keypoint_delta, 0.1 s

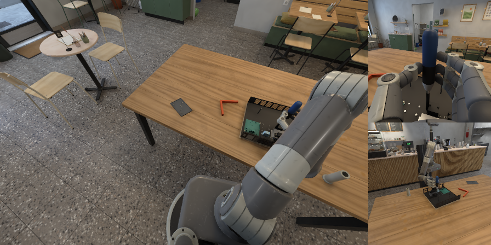R 573 605 461, 14 -5 99, 99 1 -14, 26, tips 0 -27 176, 30 22 177, 0 23 178, -30 23 178. Base. Head 12 56. Camera 787, 0 83 56, 100 0 0

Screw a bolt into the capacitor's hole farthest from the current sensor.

R500503500515499498485499502t500524490i500488496m500487496r500487495 B500500500
